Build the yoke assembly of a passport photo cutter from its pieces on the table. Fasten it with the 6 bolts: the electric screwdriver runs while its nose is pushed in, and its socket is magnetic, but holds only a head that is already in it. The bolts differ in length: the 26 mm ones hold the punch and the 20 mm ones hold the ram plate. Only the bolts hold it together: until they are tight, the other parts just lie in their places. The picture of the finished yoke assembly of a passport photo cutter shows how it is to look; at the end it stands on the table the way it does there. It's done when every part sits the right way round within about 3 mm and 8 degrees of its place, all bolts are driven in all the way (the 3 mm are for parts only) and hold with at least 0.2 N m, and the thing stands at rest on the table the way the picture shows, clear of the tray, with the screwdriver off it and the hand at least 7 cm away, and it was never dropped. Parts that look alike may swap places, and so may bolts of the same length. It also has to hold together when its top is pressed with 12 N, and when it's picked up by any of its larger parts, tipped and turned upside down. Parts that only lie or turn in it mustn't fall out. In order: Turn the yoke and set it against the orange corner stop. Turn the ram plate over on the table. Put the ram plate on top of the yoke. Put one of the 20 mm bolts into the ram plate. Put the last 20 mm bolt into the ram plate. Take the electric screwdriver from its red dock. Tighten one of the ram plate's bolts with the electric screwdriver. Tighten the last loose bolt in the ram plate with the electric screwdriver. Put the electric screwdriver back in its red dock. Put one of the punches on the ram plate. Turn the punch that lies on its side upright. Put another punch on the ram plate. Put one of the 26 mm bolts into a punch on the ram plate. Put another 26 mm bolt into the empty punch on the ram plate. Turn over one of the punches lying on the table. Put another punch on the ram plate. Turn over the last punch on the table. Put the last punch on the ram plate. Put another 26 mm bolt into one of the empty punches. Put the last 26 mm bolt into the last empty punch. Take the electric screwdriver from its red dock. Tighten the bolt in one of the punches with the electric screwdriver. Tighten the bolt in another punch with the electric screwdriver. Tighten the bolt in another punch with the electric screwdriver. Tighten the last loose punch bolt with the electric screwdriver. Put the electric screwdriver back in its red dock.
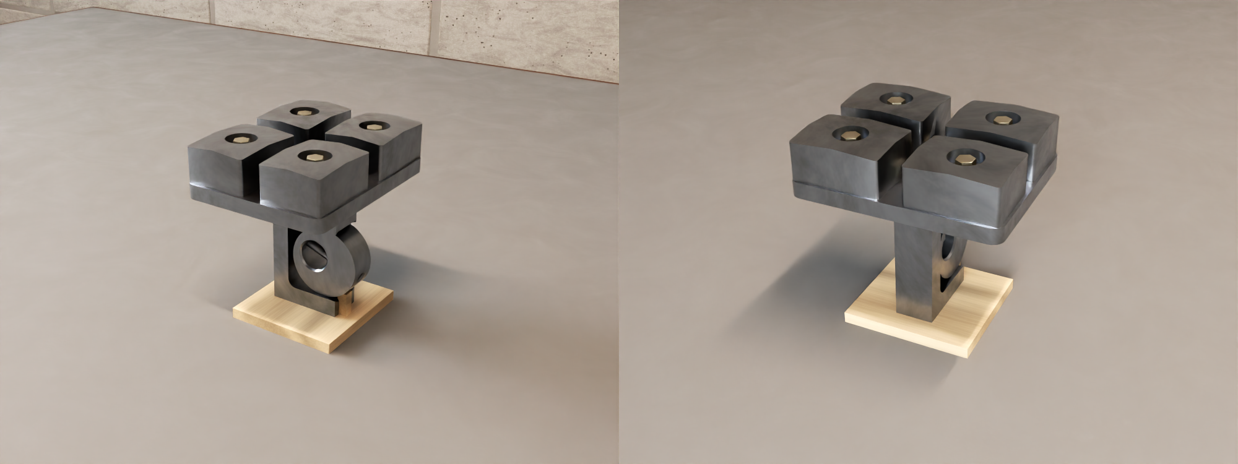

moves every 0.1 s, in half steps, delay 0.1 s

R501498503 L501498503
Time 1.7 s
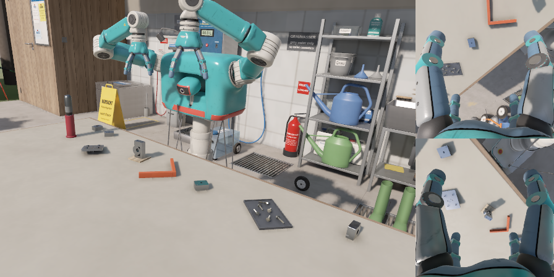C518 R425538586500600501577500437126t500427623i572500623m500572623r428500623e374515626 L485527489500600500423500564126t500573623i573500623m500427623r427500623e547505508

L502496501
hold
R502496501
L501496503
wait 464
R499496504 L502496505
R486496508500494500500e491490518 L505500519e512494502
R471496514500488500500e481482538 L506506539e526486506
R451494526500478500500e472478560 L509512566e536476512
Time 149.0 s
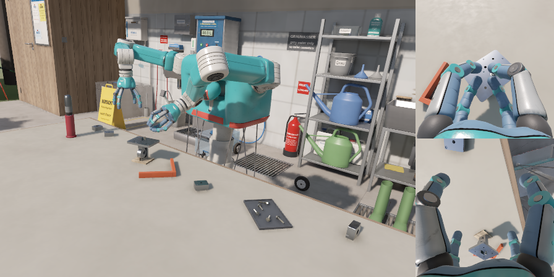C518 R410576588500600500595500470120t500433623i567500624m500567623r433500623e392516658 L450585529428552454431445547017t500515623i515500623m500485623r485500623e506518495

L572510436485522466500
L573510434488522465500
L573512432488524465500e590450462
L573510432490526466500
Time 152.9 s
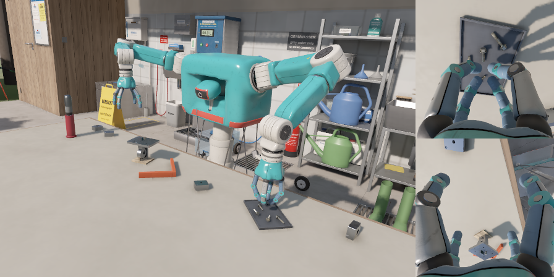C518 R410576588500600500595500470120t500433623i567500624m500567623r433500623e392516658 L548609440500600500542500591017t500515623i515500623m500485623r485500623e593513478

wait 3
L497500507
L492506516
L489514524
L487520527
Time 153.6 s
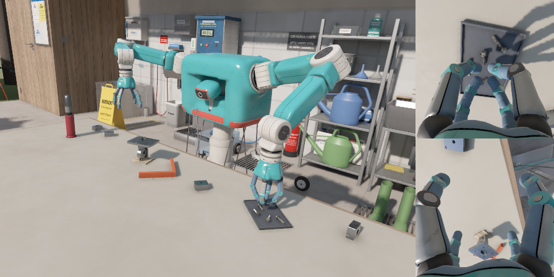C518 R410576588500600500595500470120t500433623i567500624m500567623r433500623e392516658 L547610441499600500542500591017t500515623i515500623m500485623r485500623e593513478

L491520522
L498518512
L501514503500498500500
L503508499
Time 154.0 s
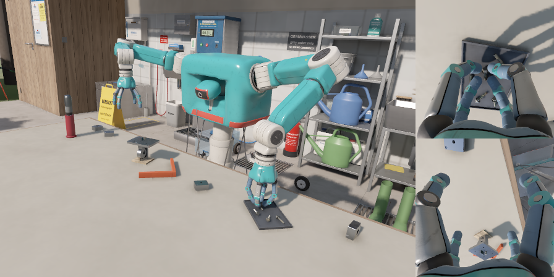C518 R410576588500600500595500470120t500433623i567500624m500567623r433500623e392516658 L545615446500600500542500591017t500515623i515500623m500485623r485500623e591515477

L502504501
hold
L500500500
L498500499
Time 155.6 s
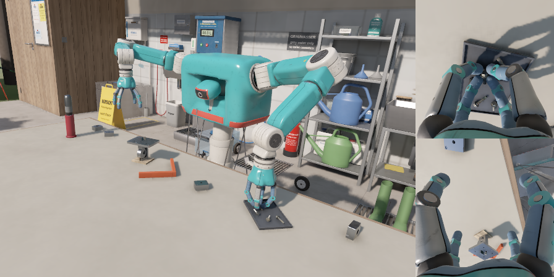C518 R410576588500600500595500470120t500433623i567500624m500567623r433500623e392516658 L544616446500600500537500593011t500512623i512500623m500488623r488500623e590515476

Lt500496500m500504500r504500500
Lt500500499i499500500m500501500r501500500
Lt500497498i495500497m500506497r505500497
Lt500496497i493500496m500507496r507500496
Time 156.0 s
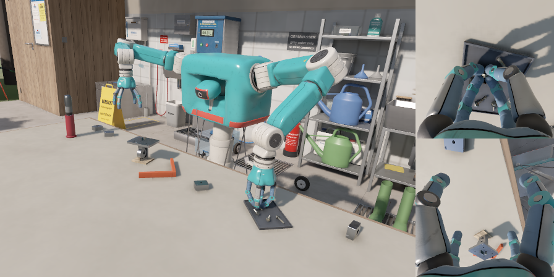C518 R410576588500600500595500470120t500433623i567500624m500567623r433500623e392516658 L544616446500600500537500593008t500511623i511500623m500489623r489500623e590515476

hold
Li494500497
hold
hold
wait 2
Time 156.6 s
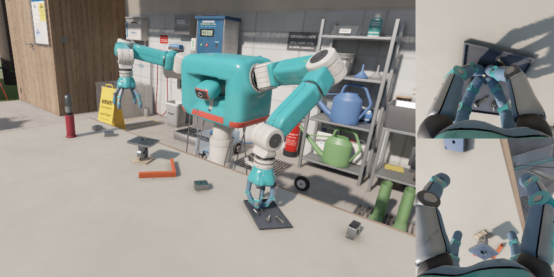C518 R410576588500600500595500470120t500433623i567500624m500567623r433500623e392516658 L544617445500600500537500593007t500510622i510500622m500490622r490500622e590515476

hold
L504500501
L504486501
L500468504
L477456521507500503500
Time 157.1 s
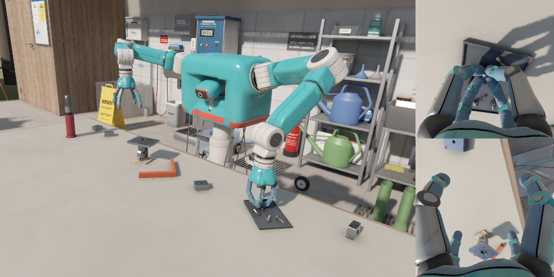C518 R410576588500600500595500470120t500433623i567500624m500567623r433500623e392516658 L544615445500600500537500593007t500510622i510500622m500490623r490500622e590515477

L451454539515500506500
L432464553521502506500
L423474560523502507500
L420478563525502508500e454498486
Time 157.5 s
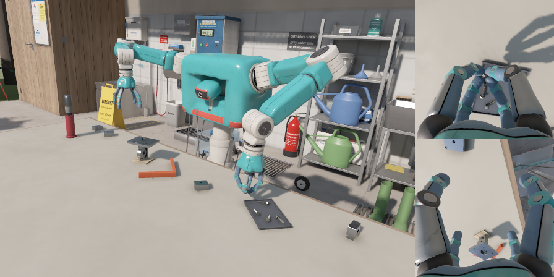C518 R410576588500600500595500470120t500433623i567500624m500567623r433500623e392516658 L533607455496599512538490592007t500510622i510500622m500490623r490500622e589513477

L418478563525502508500
L418478563524502509500
L421478561524502509500
L422478564525502508500
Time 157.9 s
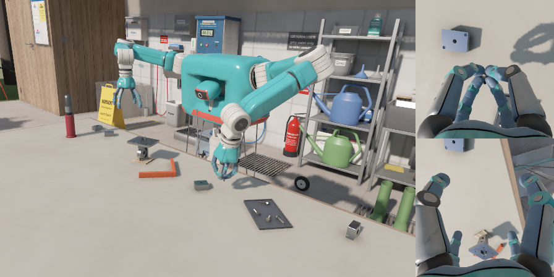C518 R410576588500600500595500470120t500433623i567500624m500567623r433500623e392516658 L515603468490595530541477588007t500510622i510500622m500490622r490500622e579514474

L421476566525502508500e448506491
L422476564524502509500
L421478561524502511500
L422480562524502509500
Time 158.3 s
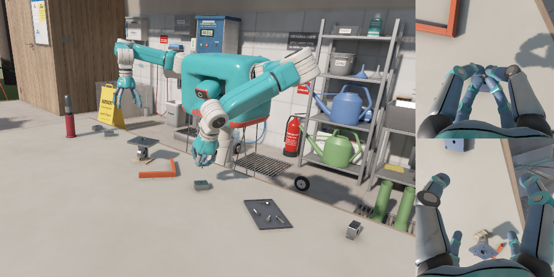C518 R410576588500600500595500470120t500433623i567500624m500567623r433500623e392516658 L497599482485587547544464582007t500510622i510500622m500490622r490500622e568516471

L421478561524502509500e441518498
L420476563524502509500i494501497r506501497
L420476563524502509500i494501497r506501497
L420476563524500509500i494501497r506501497
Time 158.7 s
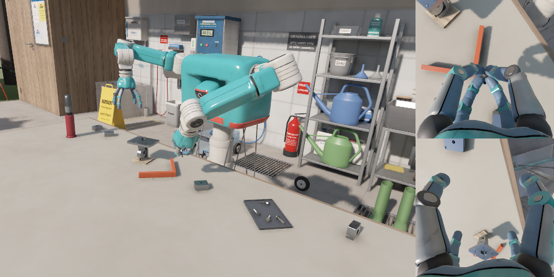C518 R410576588500600500595500470120t500433623i567500624m500567623r433500623e392516658 L479594496481576562548452574007t500510622i510500622m500490622r490500622e555520471

L418480563524500509500i494501497r506501497
L419480561524502509500i494501497r506501497e435532513
L419482559524502509500i494501497r506501497
L421480560524500511500i494501497r506501497
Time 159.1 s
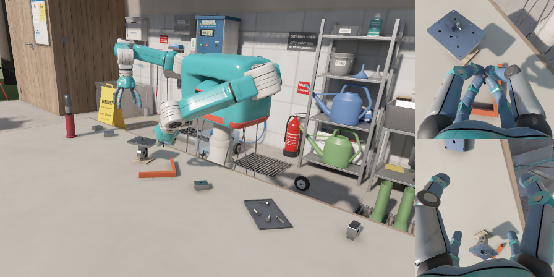C518 R410576588500600500595500470120t500433623i567500624m500567623r433500623e392516658 L461590509477562575553443563007t500510622i510500622m500490622r490500622e542528472

L422480562522500511500i494501497r506501497
L424478558522500511500i494501497m499506497r506501497
L428484554521500508500i494501497m499506497r506501497e438536534
L451500537515500506500i494501497m499506497r506501497
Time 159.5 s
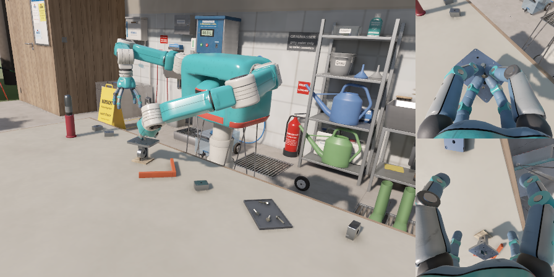C518 R410576588500600500595500470120t500433623i567500624m500567623r433500623e392516658 L443586522473547584557437553007t500510622i510500622m500490622r490500622e528537477

L478518519i494501497m499506497r506501497
L496516505i494501497m499506497r506501497
Li494501497m499506497r506501497
L502498501i494501497m499506497r506501497
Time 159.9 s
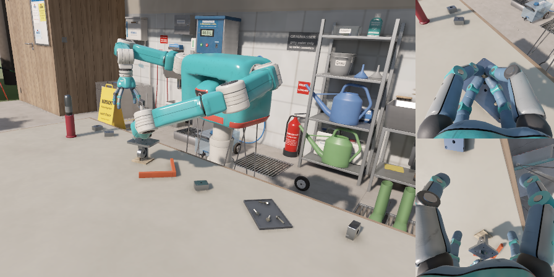C518 R410576588500600500595500470120t500433623i567500624m500567623r433500623e392516658 L438589525473542586558436550007t500510622i510500622m500490622r490500622e521542482

Lt500497499i494501497m499506497r506501497
L502498501502500501500i494501497m499506497r506501497
Li494501497m499506497r506501497
Li494501497m499506497r506501497
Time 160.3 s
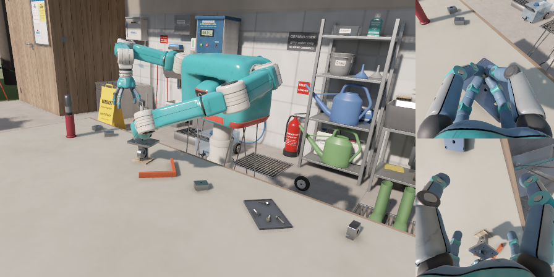C518 R410576588500600500595500470120t500433623i567500624m500567623r433500623e392516658 L438589525473542587558436550007t500510623i510500622m500490622r490500622e522542482

Li494501497m499506497r506501497
Li494501497m499506497r506501497
Li494501497m499506497r506501497
Li494501497m499506497r506501497
Li494501497m499506497r506501497
Li494501497m499506497r506501497
Li494501497m499506497r506501497
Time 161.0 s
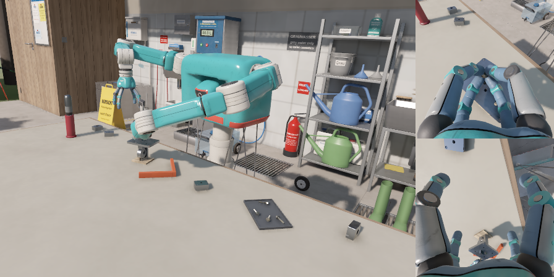C518 R410576588500600500595500470120t500433623i567500624m500567623r433500623e392516658 L438589525473542587558436549007t500510623i510500622m500490622r490500622e522542482

Li494501497m499506497r506501497
Li495501497m499506497r506501497
Li495501497m499506497r507501497
L501498503496500499500i495501497m499506497r507501497
L504502501488500498500i494501497m499506497r506501497
L504506500484500496500t500496498i494501497m499506497r506501496
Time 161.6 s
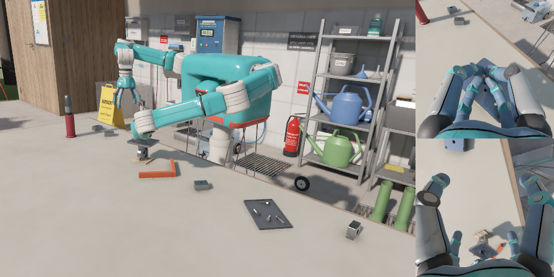C518 R410576588500600500595500470120t500433623i567500624m500567623r433500623e392516658 L438589526473543586558436550007t500510623i510500622m500490622r490500623e521542482

L503508497i494501497m499506497r506501496
L503506497496500499500i494501498m499506497r506501497
L503506499i494501497m499506497r506501497
L502504501i494501497m499506497r506501497
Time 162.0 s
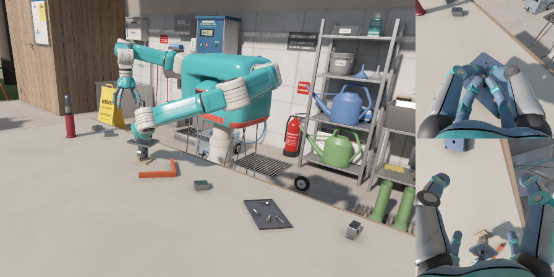C518 R410576588500600500595500470120t500433623i567500624m500567623r433500623e392516658 L439591525474549583557439555007t500510623i510500622m500490622r490500622e521540481

L502504501i494501497m499506497r506501497
L502502501i495501497m499506497r506501497
L502500501i495501497m499506497r506501497
Li495501497m499506497r506501497
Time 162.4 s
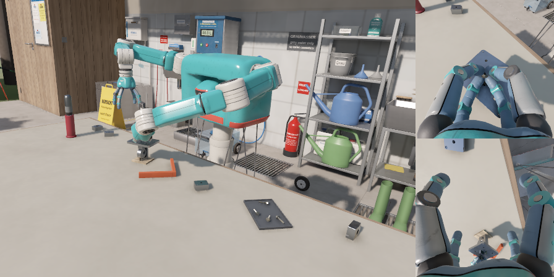C518 R410576588500600500595500470120t500433623i567500624m500567623r433500623e392516658 L439593525474550583557439555007t500510623i510500622m500490622r490500622e521541482

Li495501497m499506497r506501497
Li495501498m499506497r506501497
Li495501498m499506497r506501497
Li495501498m499506497r506501497
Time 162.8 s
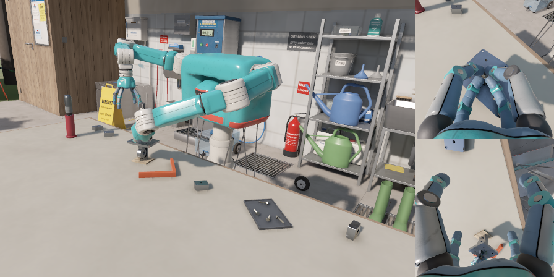C518 R410576588500600500595500470120t500433623i567500624m500567623r433500623e392516658 L439593525474550583557439555007t500510623i510500622m500490622r490500622e521541482

Li494501497m499506497r506501497
Li494501497m499506497r506501497
Li494501497m499506497r506501497
L500500500i495501497m499506497r506501497
L500502500i495501497m499506497r506501497
L502504501i495501497m499506497r506501497
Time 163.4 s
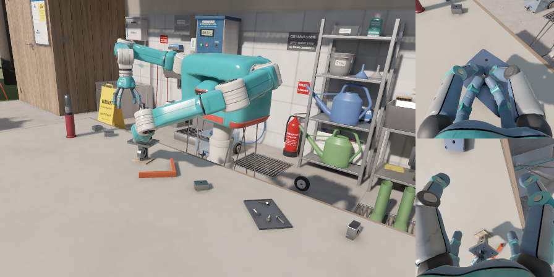C518 R410576588500600500595500470120t500433623i567500624m500567623r433500623e392516658 L439593525474550583557439555007t500510623i510500622m500490622r490500622e521541482

L502502501i495501498m499506497r506501497
Li495501498m499506497r506501497
Li495501498m499506497r506501497
Li494501497m499506497r506501497
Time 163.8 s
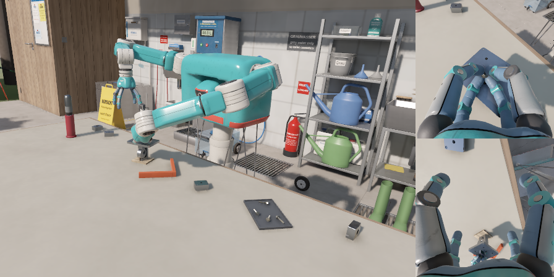C518 R410576588500600500595500470120t500433623i567500624m500567623r433500623e392516658 L439594525474550583557439555007t500510623i510500622m500490622r490500622e521541482

Li494501497m499506497r506501497
Li495501497m499506497r506501497
Li495501497m499505497r506501497
L500498500i496501498m499505497r505501497
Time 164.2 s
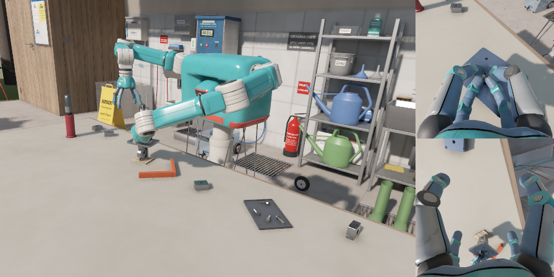C518 R410576588500600500595500470120t500433623i567500624m500567623r433500623e392516658 L439594525474550583557439555007t500510623i510500622m500490622r490500622e521541482

Lt500497498i496501498m499505497r505501497
L501498498i496501499m499505498r505501498
L503498497i496501498m499505498r505501498
L504498495i496501498m499504498r504501498
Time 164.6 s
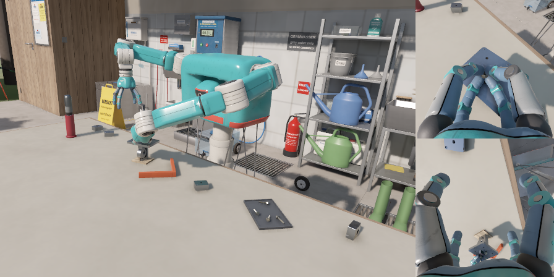C518 R410576588500600500595500470120t500433623i567500624m500567623r433500623e392516658 L439594524474550583557439555007t500510622i510500623m500490622r490500622e521542482

L502496494i496501498r504501498
L502496494i496501498m499505497r504501498
Li496501498m499505497r504501498
Li496501498r504501498
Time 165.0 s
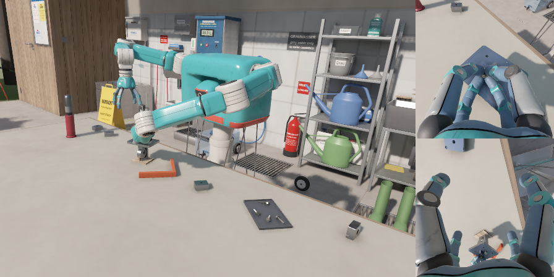C518 R410576588500600500595500470120t500433623i567500624m500567623r433500623e392516658 L439594523474550583557439555007t500510622i510500622m500490622r490500622e521542482

L501498498i496501498m499504498r504501498
Li496501498m499504498r504501498
L502496501i496501498m499504498r504501498
Li496501498m499504498r504501498
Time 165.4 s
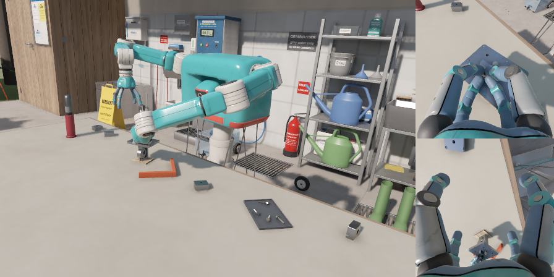C518 R410576588500600500595500470120t500433623i567500624m500567623r433500623e392516658 L439594523474550583557439555006t500510622i510500622m500490622r490500622e521542482

Lt500498499i496501498r504501498
Li497501499m500503499r503501499
Lt500501500i500501500m500501500r500501500
Li502500501m500498501r498500501
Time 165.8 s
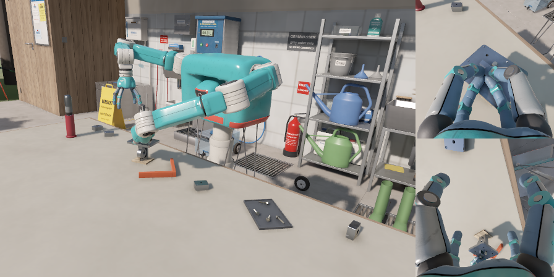C518 R410576588500600500595500470120t500433623i567500624m500567623r433500623e392516658 L439594523474550583557439555004t500509621i509500622m500491622r492500622e521542482

Lt500503500i504500500m500496500r496500500
Lt500503500m500496500r496500500
Li504500500m500496500r496500500
L502498501t500503501i503500501m500497501r497500501
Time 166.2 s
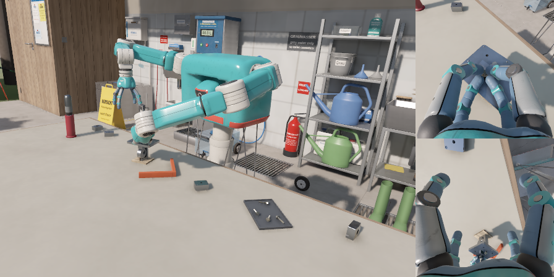C518 R410576588500600500595500470120t500433623i567500624m500567623r433500623e392516658 L439594523474550583557439555010t500512622i512500622m500488622r488500622e521542482

L503498499
L504496495t500502501i502500501m500498501r498500501
L504494491
L504490491t500501501
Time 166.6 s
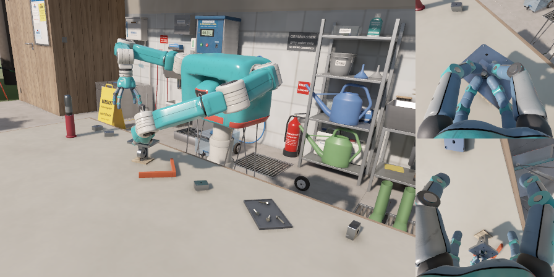C518 R410576588500600500595500470120t500433623i567500624m500567623r433500623e392516658 L440594522474550583557439555015t500514622i514500623m500486623r486500623e521542482

L504480491
L503470493
L504466495e504476495
L505468498
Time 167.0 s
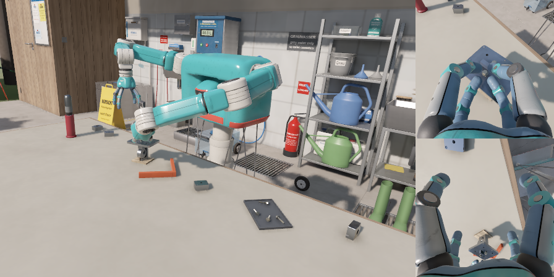C518 R410576588500600500595500470120t500433623i567500624m500567623r433500623e392516658 L440590520474550583557439555017t500515623i515500623m500485623r485500623e522540481

L503480499
L502492501
hold
hold
hold
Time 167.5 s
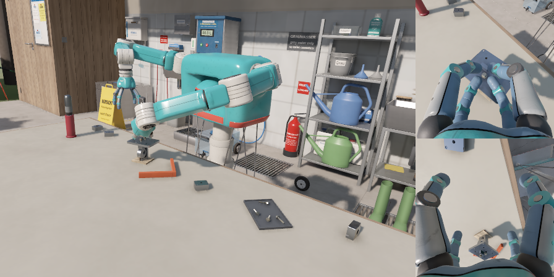C518 R410576588500600500595500470120t500433623i567500624m500567623r433500623e392516658 L441587520474550583557439555017t500515623i515500623m500485623r485500623e523537480

hold
hold
hold
hold
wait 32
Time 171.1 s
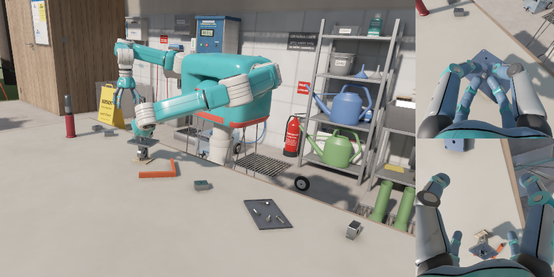C518 R410576588500600500595500470120t500433623i567500624m500567623r433500623e392516658 L441587520474550583557439555017t500515623i515500623m500485623r485500623e523537480

hold
hold
hold
hold
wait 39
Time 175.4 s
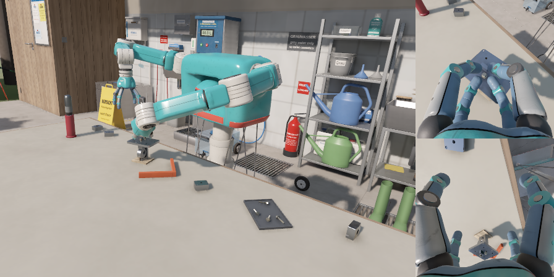C518 R410576588500600500595500470120t500433623i567500624m500567623r433500623e392516658 L441587520474550583557439555017t500515623i515500623m500485623r485500623e523537480

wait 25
Rt500503500i497500500m500496500r504500500 L502494501
R501494503t500511500i489500500m500488500r511500500 L504482500498500499500
R500492500t500511500r511500500 L513470494494500498500
R500488500t500509500i490500500m500489500r511500500 L536472484482500495500
R502484501t500505500i490500500m500489500r511500500 L563478471469500492500
